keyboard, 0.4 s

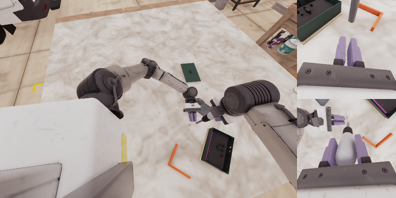R 282 391 119, 20 98 6, 30 -1 -95, 34. L 281 623 147, 3 24 -97, -100 6 -2, 8. Base. Camera 1458, 0 91 42, 100 0 0

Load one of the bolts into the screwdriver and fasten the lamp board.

R> a9 r13 s76 e24 x21 L> d1 r1 s4 i19 e14 l12
